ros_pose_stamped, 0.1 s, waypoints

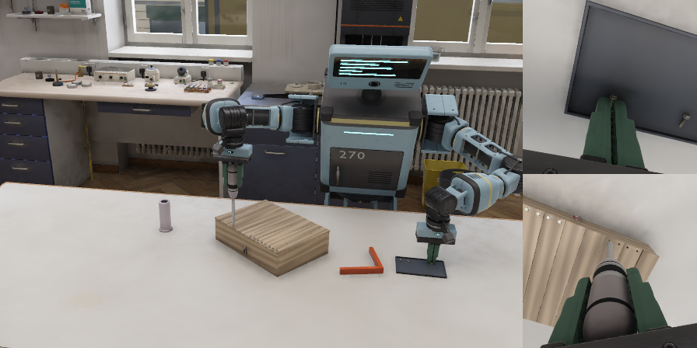R 512 -412 997, 0 0 -100, -9 -100 0, 32. L 494 212 776, -7 0 -100, 3 -100 0, 2. Base. Camera 2054 -68 1643, -92 -15 -37, -17 99 1
right_pose: {position: {x: 0.5125, y: -0.4122, z: 0.9970}, orientation: {x: 0.999, y: -0.045, z: 0.001, w: 0.002}}
right_gripper: {position: 0.0320}
left_pose: {position: {x: 0.4937, y: 0.2122, z: 0.7757}, orientation: {x: 0.999, y: 0.013, z: -0.037, w: 0.002}}
left_gripper: {position: 0.0018}
base: {forward: 0.0000, left: 0.0000, turn_left: 0.000}

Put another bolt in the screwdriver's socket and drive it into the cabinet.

right_pose: {position: {x: 0.5139, y: -0.4125, z: 0.9875}, orientation: {x: 0.999, y: -0.038, z: 0.000, w: -0.001}}
right_gripper: {position: 0.0000}
left_pose: {position: {x: 0.4940, y: 0.2119, z: 0.7753}, orientation: {x: 0.999, y: 0.018, z: -0.039, w: 0.001}}
left_gripper: {position: 0.0000}
base: {forward: 0.0001, left: 0.0002, turn_left: 0.000}
